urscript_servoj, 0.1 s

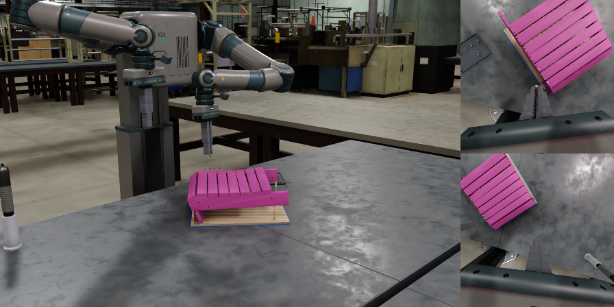R joints 116 64 -122 118 -84 77 40, 508 -381 312, 0 0 -100, 18 -98 0, 0. L joints 68 7 -91 113 61 -94 130, 443 -90 162, 12 -5 -99, 41 -91 9, 6. Torso joints 811. Base. Camera 1765 -1172 582, -72 65 -24, 67 74 -1
servoj([2.0265, 1.1186, -2.1334, 2.0655, -1.4710, 1.3495, 0.6995]) # right
rq_move(255) # right
servoj([1.1892, 0.1161, -1.5962, 1.9678, 1.0622, -1.6365, 2.2638]) # left
rq_move(243) # left
set_torso([0.811])
set_base([0.000, 0.000, 0.0000])

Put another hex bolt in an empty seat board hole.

servoj([2.0269, 1.1175, -2.1328, 2.0661, -1.4699, 1.3495, 0.7010]) # right
rq_move(254) # right
servoj([1.1977, -0.0543, -1.6944, 1.8524, 0.9667, -1.7077, 2.3006]) # left
rq_move(255) # left
set_base([0.000, 0.000, -0.0003])
